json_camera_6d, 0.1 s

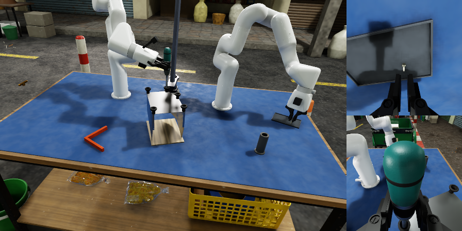R -42 -248 1112, 92 38 6, -16 52 -84, 34. L 665 9 1273, -17 91 39, 71 39 -58, 10. Camera 705, 4 -85 -53
{"right": {"position": [-0.042, -0.248, 1.112], "rotation": [0.349, -0.766, -0.540, -0.155, 0.521, -0.839], "gripper": 0.034}, "left": {"position": [0.665, 0.009, 1.273], "rotation": [0.679, -0.177, 0.712, 0.713, 0.387, -0.584], "gripper": 0.010}}

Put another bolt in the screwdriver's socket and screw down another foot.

{"right": {"position": [-0.042, -0.245, 1.115], "rotation": [0.351, -0.766, -0.538, -0.155, 0.519, -0.840], "gripper": 0.024}, "left": {"position": [0.665, 0.010, 1.274], "rotation": [0.679, -0.177, 0.712, 0.714, 0.387, -0.584], "gripper": 0.010}}
